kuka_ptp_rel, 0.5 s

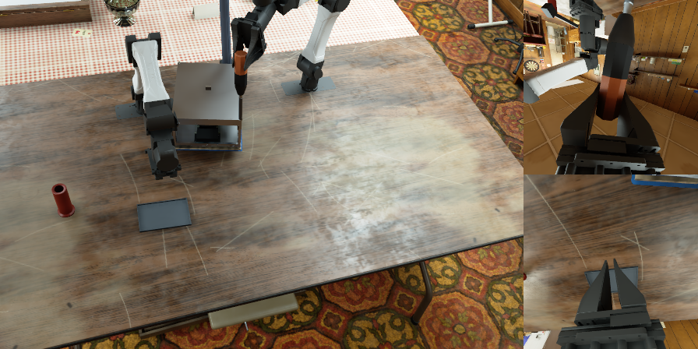R joints 0 24 84 72 90 0, 392 -300 845, 0 -1 -100, 0 100 -1, 11. L joints 65 -12 96 20 113 -2, 296 -49 1106, 73 -65 -23, 68 72 13, 34. Camera 1401 -410 2071, -58 25 -78, 29 95 9

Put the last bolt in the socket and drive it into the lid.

L: PTP_REL {A1 -0.48, A2 0.07, A3 0.12, A4 0.01, A5 -0.52, A6 0.22}
L: GRIP(23.8)
